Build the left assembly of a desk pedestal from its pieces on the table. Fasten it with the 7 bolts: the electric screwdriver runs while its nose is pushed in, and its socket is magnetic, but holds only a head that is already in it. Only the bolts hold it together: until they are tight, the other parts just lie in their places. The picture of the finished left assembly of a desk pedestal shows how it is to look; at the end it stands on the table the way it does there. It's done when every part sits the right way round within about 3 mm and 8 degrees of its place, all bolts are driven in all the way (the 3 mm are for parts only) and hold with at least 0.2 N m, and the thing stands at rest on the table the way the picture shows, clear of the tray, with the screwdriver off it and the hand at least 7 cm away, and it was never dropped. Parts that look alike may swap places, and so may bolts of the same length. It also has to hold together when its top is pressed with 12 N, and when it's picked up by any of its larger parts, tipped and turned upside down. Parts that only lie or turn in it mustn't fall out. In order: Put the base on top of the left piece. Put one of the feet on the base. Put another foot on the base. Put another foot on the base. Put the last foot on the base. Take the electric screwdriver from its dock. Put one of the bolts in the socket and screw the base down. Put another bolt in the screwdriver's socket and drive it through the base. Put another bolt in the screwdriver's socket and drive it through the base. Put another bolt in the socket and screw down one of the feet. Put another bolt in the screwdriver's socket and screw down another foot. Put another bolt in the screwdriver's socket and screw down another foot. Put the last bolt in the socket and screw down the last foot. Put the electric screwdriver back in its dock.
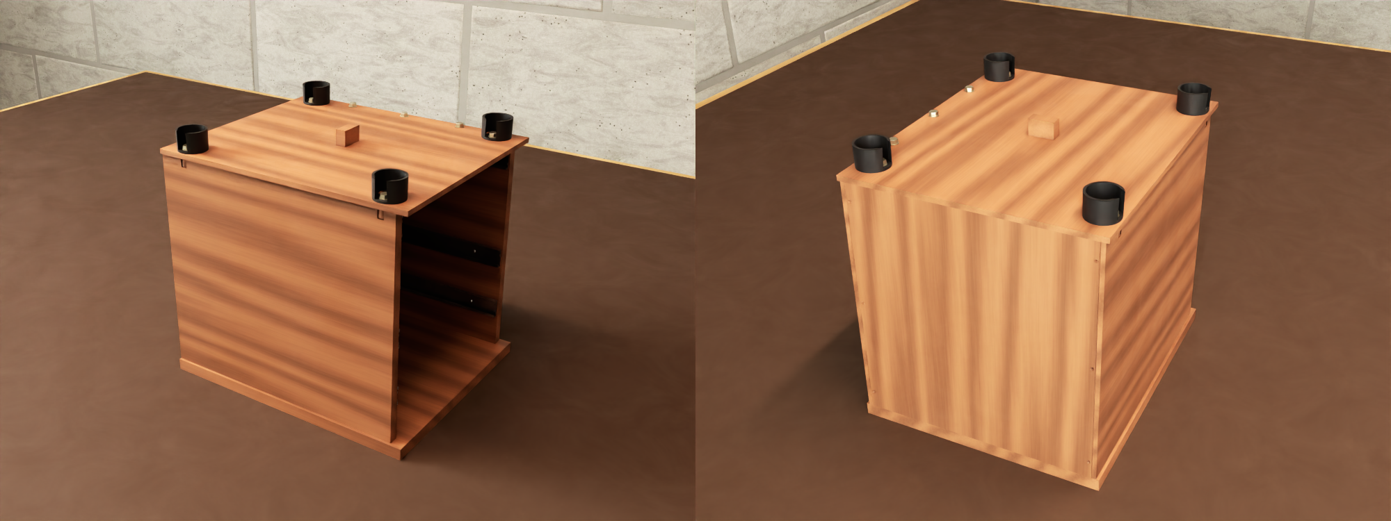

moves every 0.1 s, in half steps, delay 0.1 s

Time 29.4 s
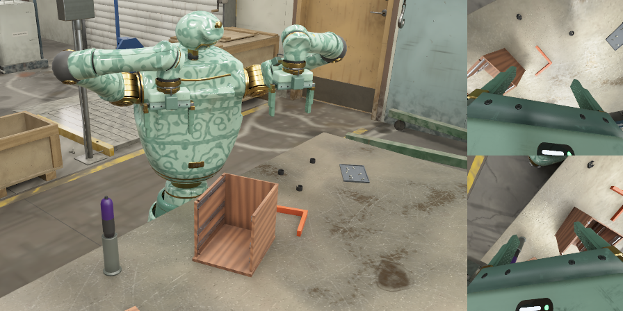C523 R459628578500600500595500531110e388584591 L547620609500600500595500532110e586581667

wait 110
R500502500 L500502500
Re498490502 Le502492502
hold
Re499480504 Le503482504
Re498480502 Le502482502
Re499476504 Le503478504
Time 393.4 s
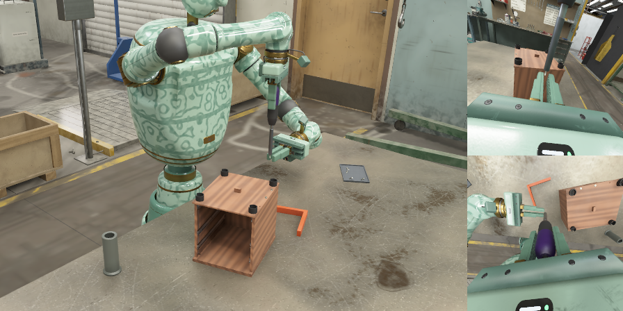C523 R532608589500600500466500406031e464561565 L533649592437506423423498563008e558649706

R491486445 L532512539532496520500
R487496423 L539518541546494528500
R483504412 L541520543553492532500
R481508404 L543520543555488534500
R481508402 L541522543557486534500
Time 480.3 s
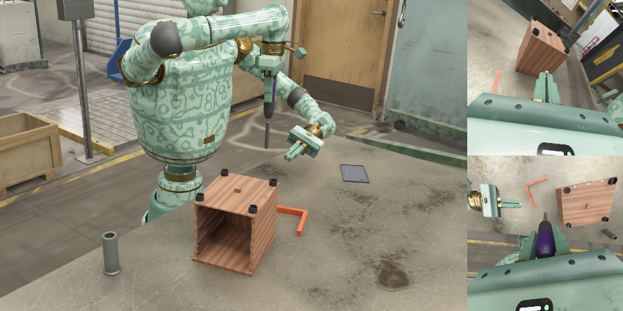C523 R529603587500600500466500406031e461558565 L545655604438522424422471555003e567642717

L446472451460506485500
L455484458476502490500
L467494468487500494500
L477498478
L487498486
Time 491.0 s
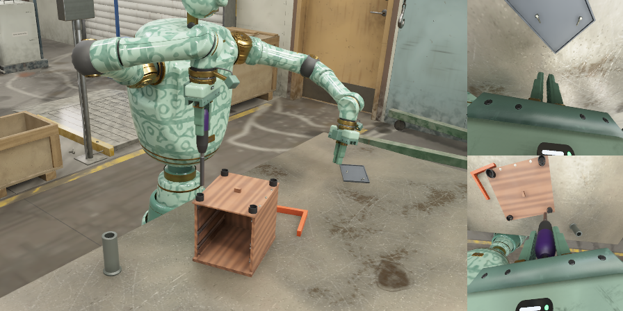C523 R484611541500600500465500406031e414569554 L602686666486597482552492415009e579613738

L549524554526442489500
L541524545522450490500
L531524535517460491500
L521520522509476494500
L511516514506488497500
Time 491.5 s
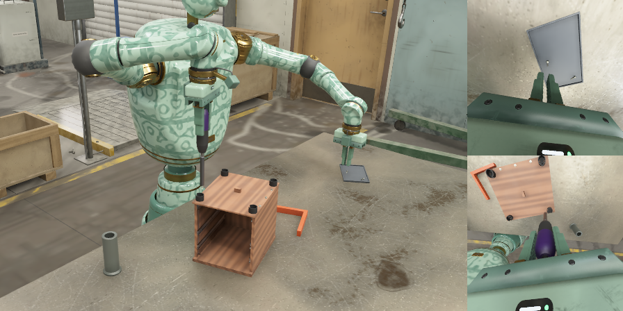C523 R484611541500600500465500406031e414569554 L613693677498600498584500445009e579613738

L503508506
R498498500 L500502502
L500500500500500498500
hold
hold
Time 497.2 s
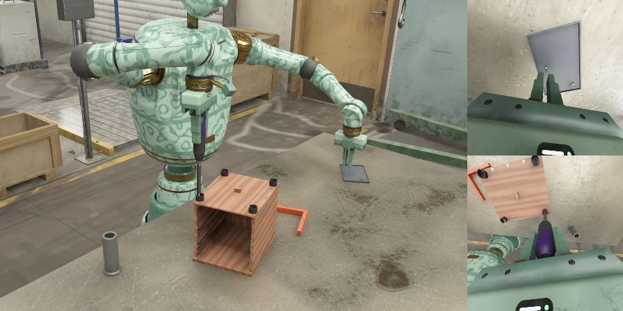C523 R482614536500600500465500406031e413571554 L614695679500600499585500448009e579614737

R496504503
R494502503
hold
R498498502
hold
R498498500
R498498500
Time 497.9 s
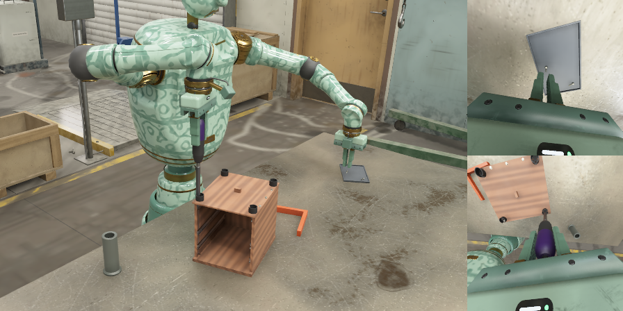C523 R482616537500600500465500406031e412572554 L614695679500600499585500448009e579614737

R500498502
R500498502
R498498502
R498498500
R500498498
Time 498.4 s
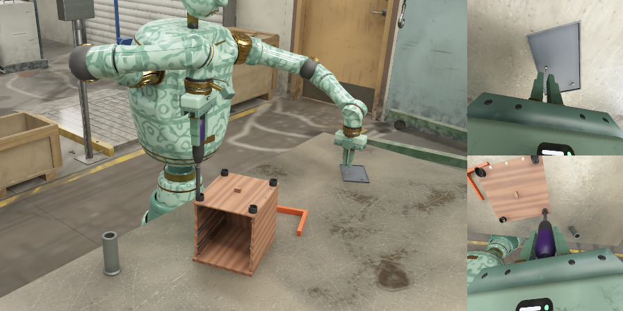C523 R481616537500600500465500406031e412572554 L614695679500600499585500448009e579614737

R502498500
R501498504
R497498505
R494496501
R498496498
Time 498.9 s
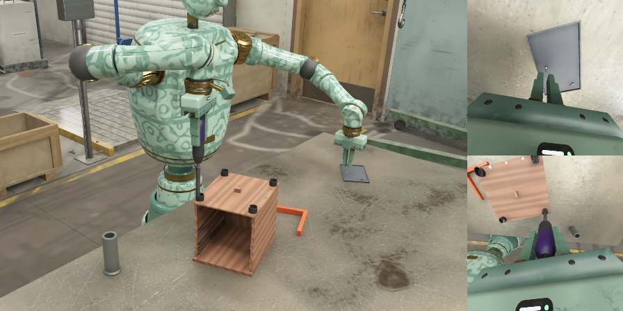C523 R481616537500600499465499406031e412572554 L614695679500600499585500448009e579614737

R504498497
R502498502
R497498505
R496498503
R498498498
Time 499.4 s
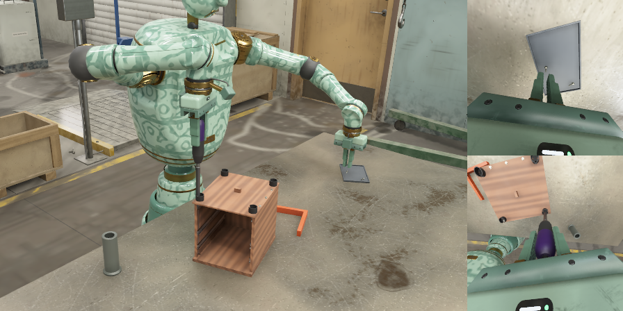C523 R481616537500600499465499406031e412572554 L614695679500600499585500448009e579614737

R502500500
R503500504
R499498504
R496498503
R496500501
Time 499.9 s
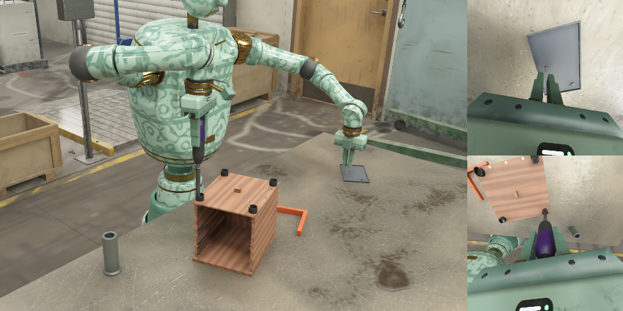C523 R481617537500600499465499406031e412572554 L614695679500600499585500448009e579614737

R500502500
hold
R500502500
R498504500
R498504500
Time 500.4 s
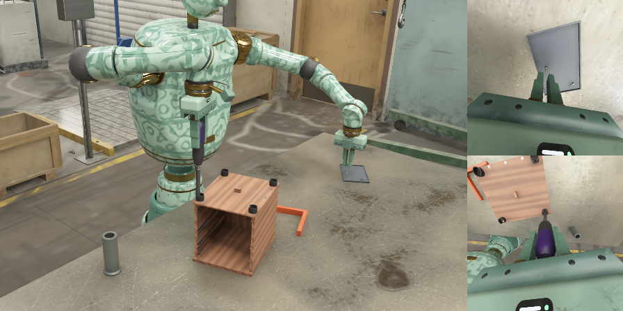C523 R481618537500600500465500406031e412573554 L614695679500600499585500448009e579614737

R500506502
R500508502
R500498500
hold
hold
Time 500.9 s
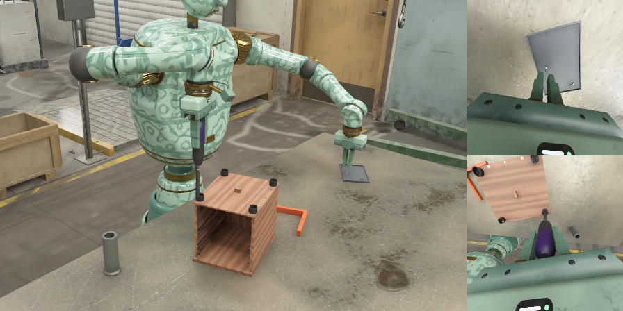C523 R482618537500600499465499406031e412573554 L614695679500600499585500448009e579614737

hold
hold
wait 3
R500502502
R500504502
R500506500
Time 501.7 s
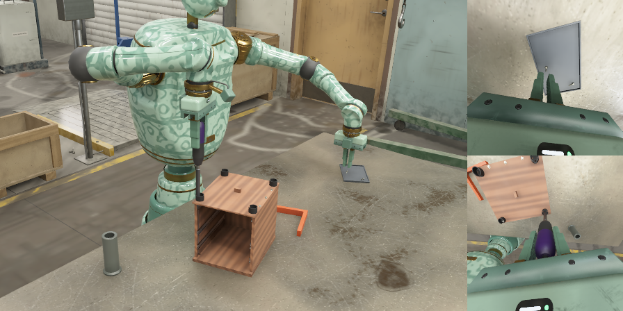C523 R482618537500600499465499406031e412573554 L614695679500600499585500448009e579614737

R498506500
R498506500
hold
R500506500
hold
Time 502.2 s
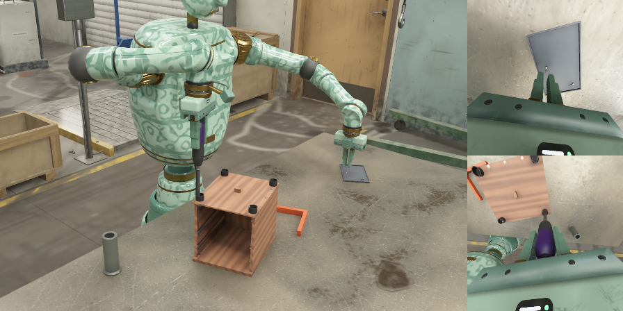C523 R481618537500600499465499406031e412573554 L614695679500600499585500448009e579614737

R500506500
hold
R500506500
hold
R500506500
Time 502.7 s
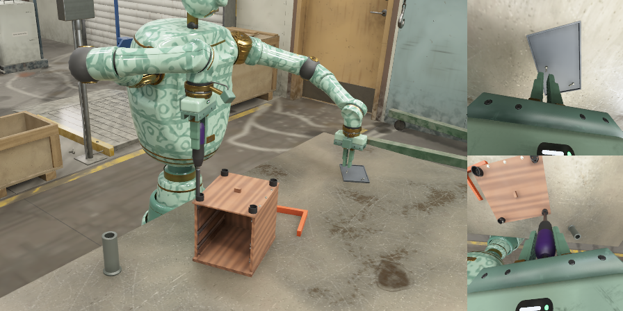C523 R482618537500600499465499406031e412573554 L614695679500600499585500448009e579614737

hold
R500508500
hold
hold
hold
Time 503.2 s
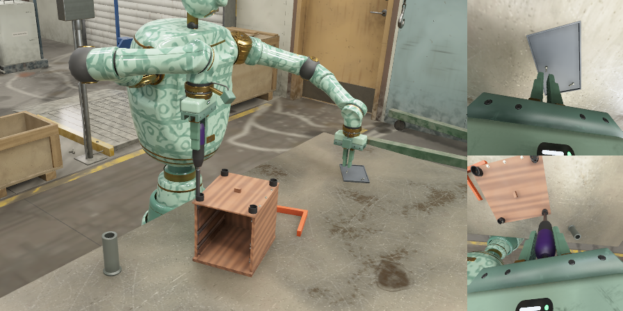C523 R482619537499600499465499406031e412573554 L614695679500600499585500448009e579614737

hold
hold
hold
R498506500
hold
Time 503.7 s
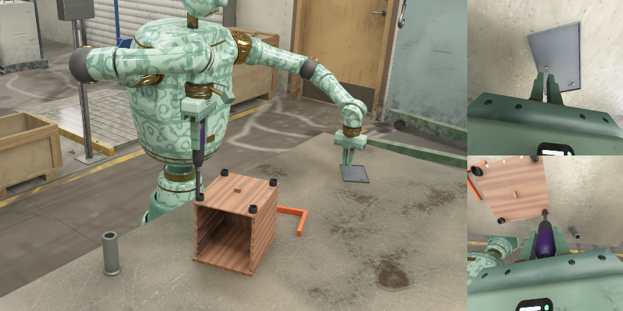C523 R482619537499600499466499406031e412573554 L614695679500600499585500448009e579614737

R500506500
hold
R500508500
hold
hold
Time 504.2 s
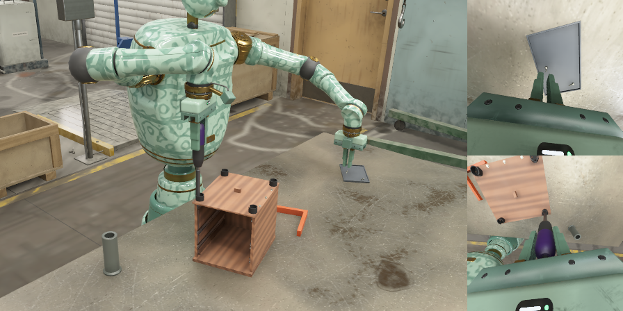C523 R482619537500600499465499406031e412573554 L614695679500600499585500448009e579614737

hold
hold
hold
hold
hold
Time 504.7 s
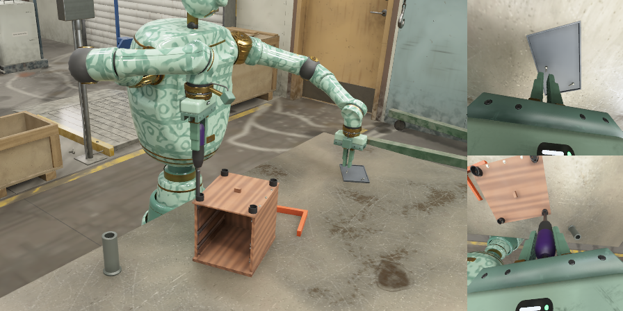C523 R481619537500600499465499406031e412573554 L614695679500600499585500448009e579614737

R500508500
hold
R500506500
hold
hold
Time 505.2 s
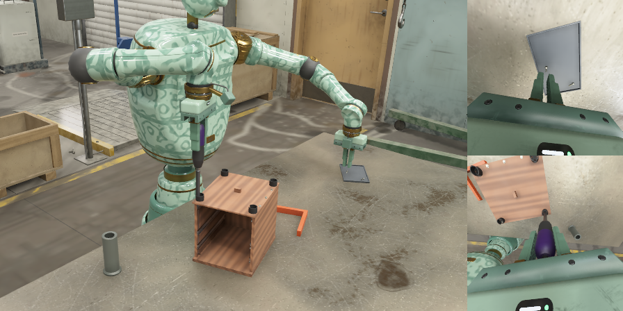C523 R482619537500600499465499406031e412573554 L614695679500600499585500448009e579614737

hold
R500508500
hold
R500506500
hold
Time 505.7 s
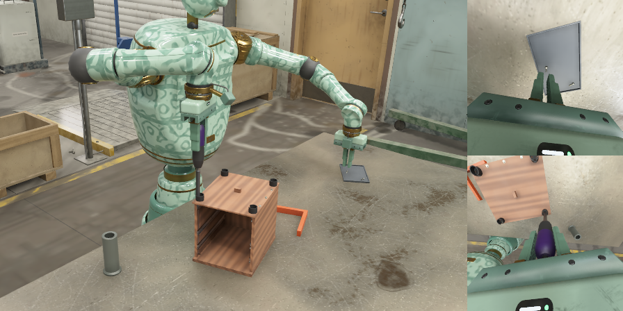C523 R482620537500600499465499406031e412574554 L614695679500600499585500448009e579614737

hold
hold
R500508500
hold
hold
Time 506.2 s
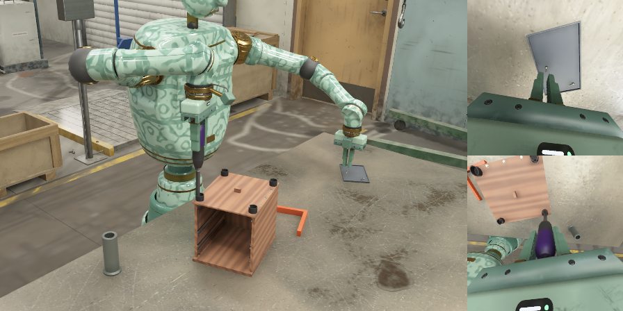C523 R482620537500600499466499406031e412574554 L614695679500600499585500448009e579614737

hold
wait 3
Re506566487
hold
R498508498
hold
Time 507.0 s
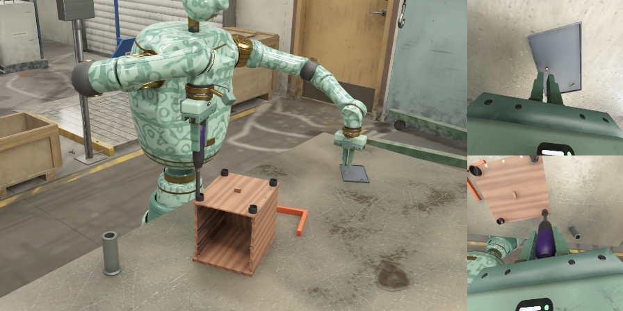C523 R482620537499600499465499406031e413581552 L615695679500600499585500448009e580616738

hold
hold
hold
hold
hold
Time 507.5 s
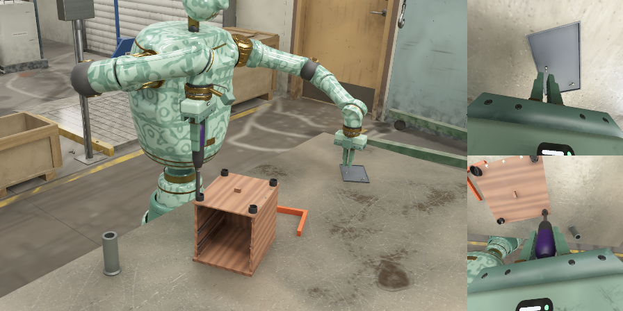C523 R482620537500600499465499406031e413581552 L614695679500600499585500448009e580616738

hold
hold
hold
hold
hold
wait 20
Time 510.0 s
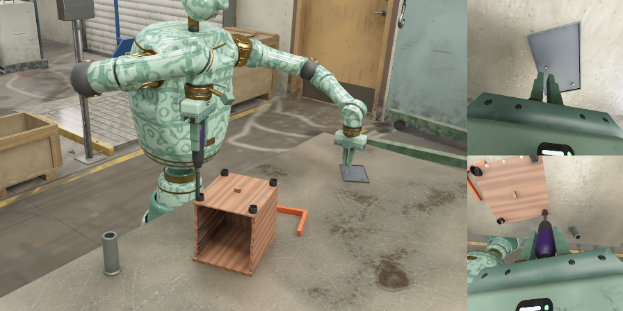C523 R481620537500600499465499406031e413581552 L614695679500600499585500448009e580616738

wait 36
R500504500
R500500502
R500498502
R500496502
R500494500
R500494500
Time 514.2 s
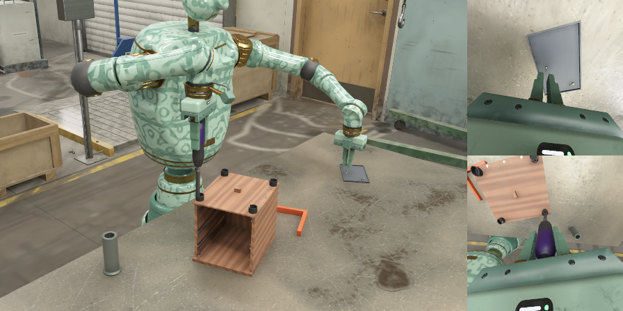C523 R482619537500600499465499406031e413581552 L614695679500600499585500448009e580616738

R500490502
R500486502
R500484502
R498484502
R498476502
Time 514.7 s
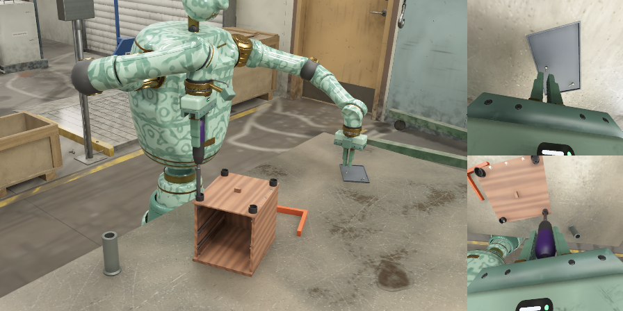C523 R482617537500600500465500406031e413580552 L614695679500600499585500448009e580616738

R503468507
R516464519
R531468533
R544474549
R557480562
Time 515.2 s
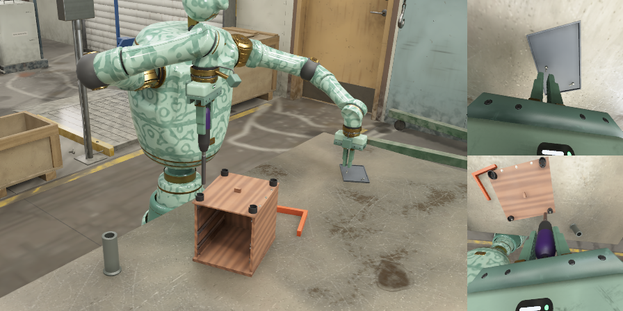C523 R486609542500600500465500406031e417576552 L614695679500600499585500448009e580616738

R565486571
R567488575
R568488576
R567488575
R569488572
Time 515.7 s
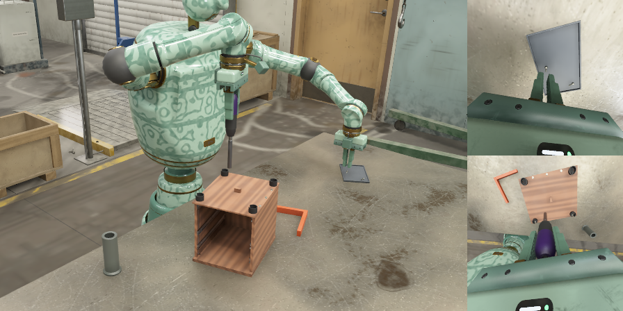C523 R504606561500600499465499406031e433573552 L614695679500600499585500448009e580616738

R569490572
R571490574
R569488570
R562488565
R551490555
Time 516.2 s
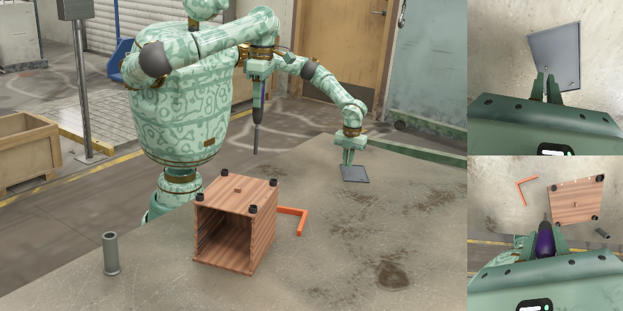C523 R522604580500600500465500406031e454569558 L614695679500600499585500448009e580616738

R536492538
R521496522
R508498511
R501498504
hold
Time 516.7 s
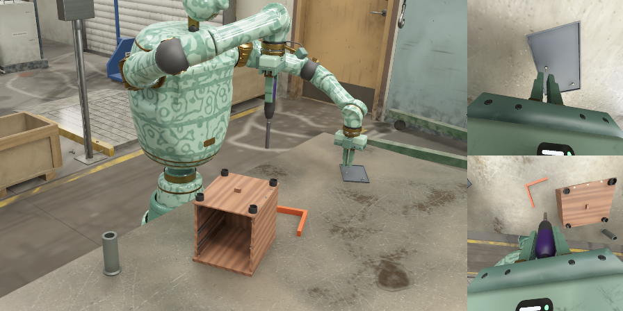C523 R529603587500600500465500406031e464568563 L614695679500600499585500448009e580616738

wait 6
L501502504
L503508507
L507514513
L509520515
L507524515
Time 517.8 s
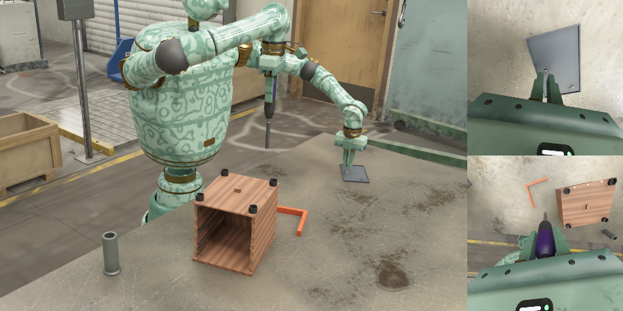C523 R529603587500600500465500406031e464568563 L615697680500600499585500448009e580616738

L504524511
L502516508
L501508504
L500502500
L500500500
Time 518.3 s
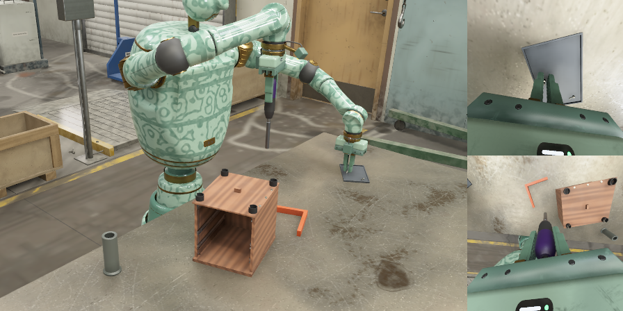C523 R529603587500600500465500406031e464568563 L617702682499600499585500448009e579619738

hold
L498500500500500500497
L498500500
hold
hold
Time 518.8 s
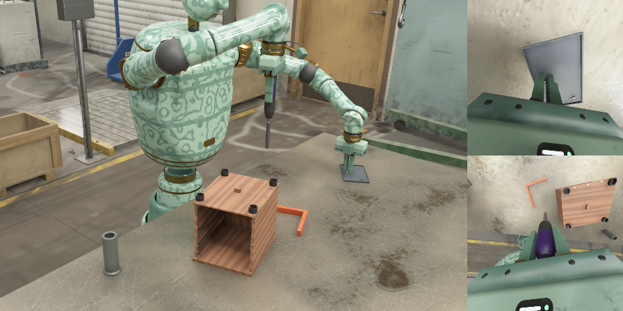C523 R529603587500600500465500406031e464568563 L617702682499600499585500448006e579619738

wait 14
L500498500
L500496500500498500500
L500492500500496500500
L500488500500488500500
L500488500500480500500
L498494500500474500500
L498500500500470500500
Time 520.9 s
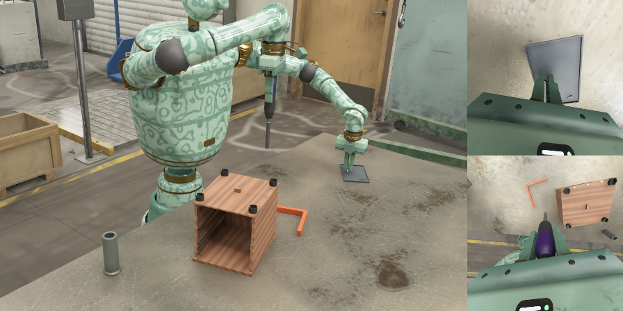C523 R529603587500600500465500406031e464568563 L617700682499600499589500455006e579618738

L498504500500476500500
L498506500500486500500
L498508502500494500500
L500506502
hold
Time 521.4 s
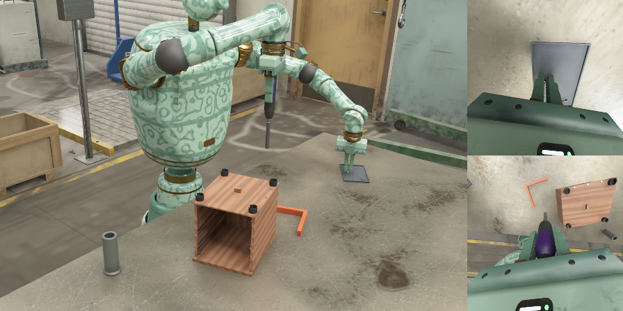C523 R529603587500600500465500406031e464568563 L617701682499600499596500471006e579619738

hold
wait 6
L498500500500500500505
hold
hold
L500496500
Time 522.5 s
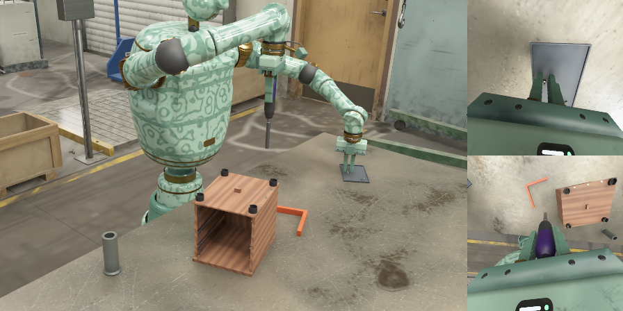C523 R529603587500600500465500406031e464568563 L617702682499600499596501471011e579620738

L500492500
L498484500500498500500
L498476500500496500500
L497472493500492500503
L497470482500484500497
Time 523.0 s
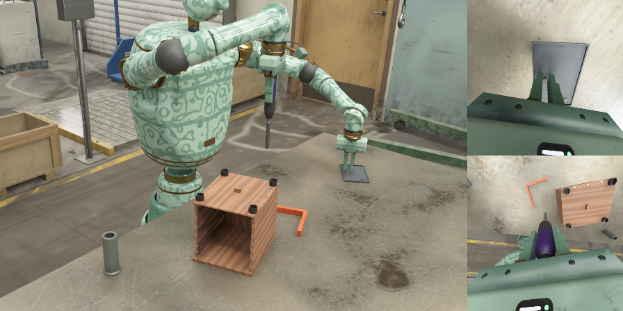C523 R529603587500600500465500406031e464568563 L617699682499600499596501472011e579618739

L495476476500480500500
L496486478500480500500
L495496483500484500500
L498502490
hold
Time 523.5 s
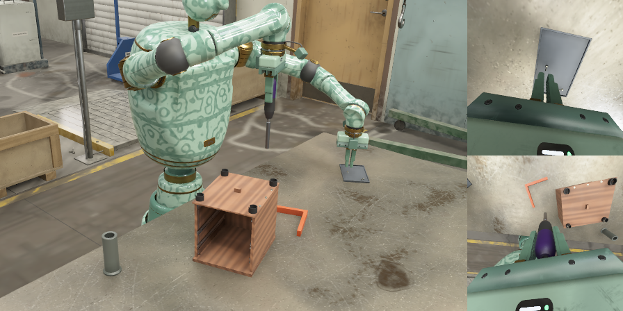C523 R529603587500600500465500406031e464568563 L616694677499600499599501488007e580617736

hold
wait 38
L498500500
L498506502
L501510504
L501518504
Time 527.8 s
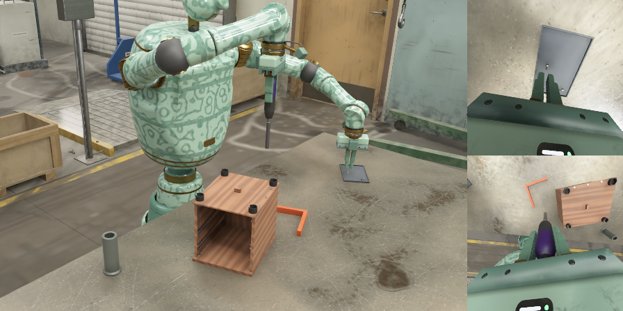C523 R529603587500600500465500406031e464568563 L616695677499600499599501488007e580618736

L501522504
L499522506
L501518504
L498514502
L500506502
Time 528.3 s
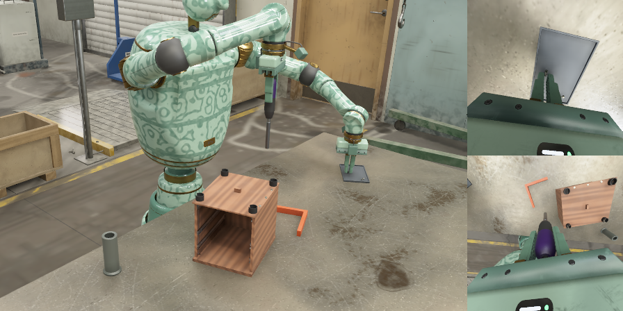C523 R529603587500600500465500406031e464568563 L616701678499600499599501488007e579620735

hold
hold
L498500500500500498494
hold
hold
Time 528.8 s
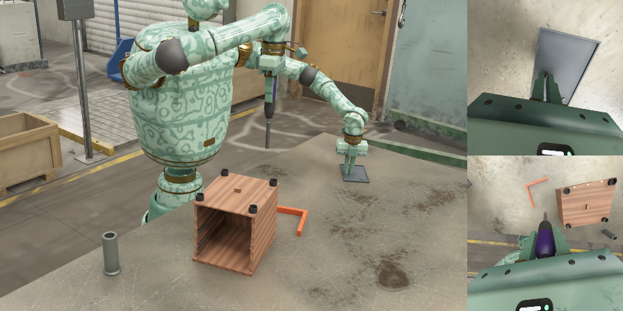C523 R529603587500600500465500406031e464568563 L616702678500600499599500488005e579621735

hold
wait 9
L500496500500500500508
L500490500
L498482498498502500500
L495474497498506502500
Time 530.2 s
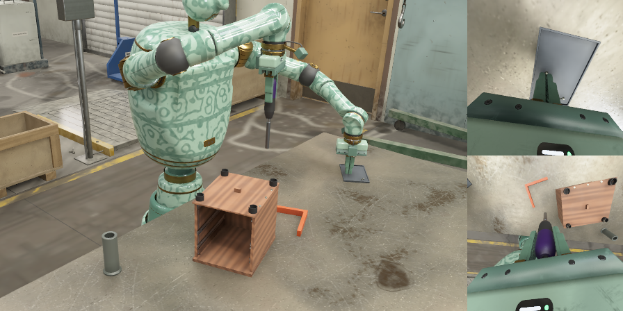C523 R529603587500600500465500406031e464568563 L616701678500600499599500488002e579621735

L488466490495514505508
L477464478491528506500
L467468466485542507500
L457472457480554510500
L452476452476560511500
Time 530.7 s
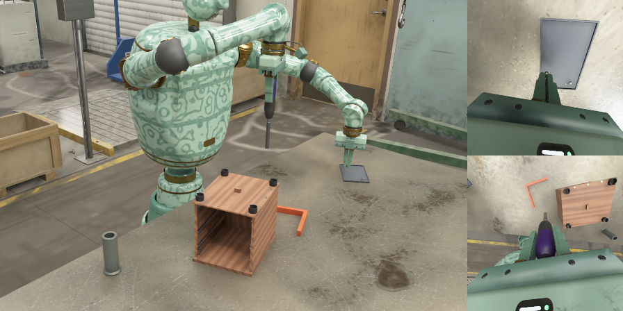C523 R529603587500600500465500406031e464568563 L612693673495600493595502469003e580617737

L452474450471562508500
L450474451469562506500
L450474451468562504500
L447472449465562501500
L447472449465560499500
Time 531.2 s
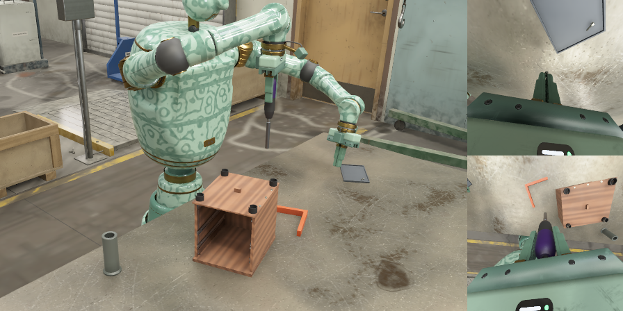C523 R529603587500600500465500406031e464568563 L599687660480595475563493423003e579618738

L448472451463560497500
L448472451460558493500
L450472451458556492500
L449470449455556490500
L450470451455552488500
